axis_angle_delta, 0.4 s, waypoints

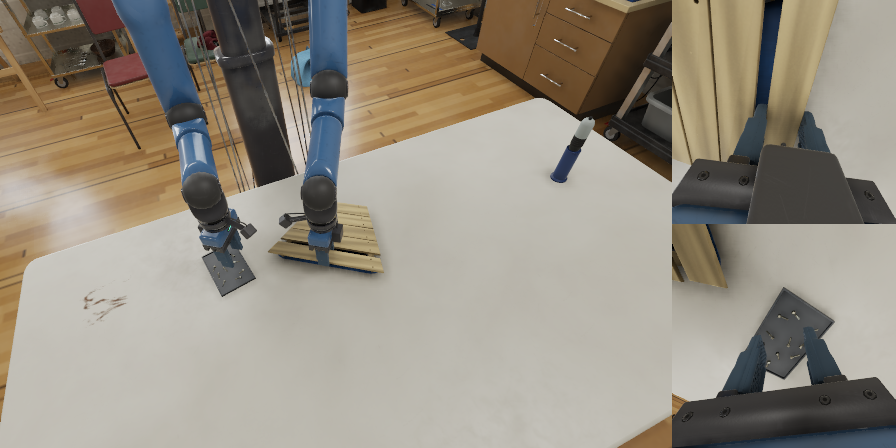R 439 -220 89, -1 0 -100, 81 -59 -1, 44. L 505 1 42, -1 -1 -100, 81 -59 0, 38. Base. Camera 1055 -150 832, -61 21 -76, 38 92 -6

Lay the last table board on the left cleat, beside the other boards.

left position: 0.0 0.0 -0.1; rotation: 0.03 0.04 1.00 0.5; gripper: 5.3
base: 0.0 0.0 0.0
